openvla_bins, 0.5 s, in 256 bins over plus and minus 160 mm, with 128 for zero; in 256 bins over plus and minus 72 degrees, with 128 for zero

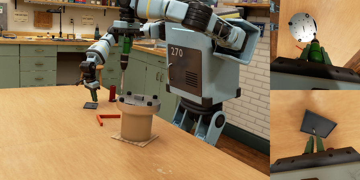R -243 57 1901, 14 91 39, -60 -24 77, 10. L -43 -171 1352, -8 97 23, -75 9 -65, 35. Base. Camera 572, 8 -97 -24

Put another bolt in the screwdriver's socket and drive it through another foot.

128 128 128 128 128 128 24 127 138 130 128 128 128 57 128 128 128
